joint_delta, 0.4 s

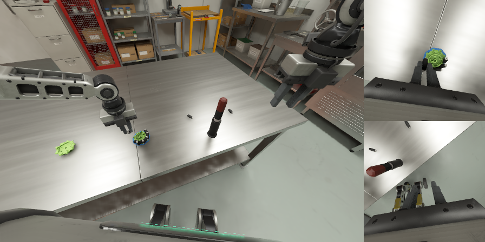R joints 105 60 -91 110 -79 99 -129, 406 -260 269, 0 0 -100, 0 -100 0, 34. L joints 99 56 -121 110 87 -68 -99, 397 263 81, -2 2 -100, 47 -88 -3, 13. Torso joints 393. Base. Head 5 50. Camera 117 7 501, 64 6 -77, 9 -100 0

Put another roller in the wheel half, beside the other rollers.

R509497505494508510499500 L506484472491501525499495 T492 B500500500
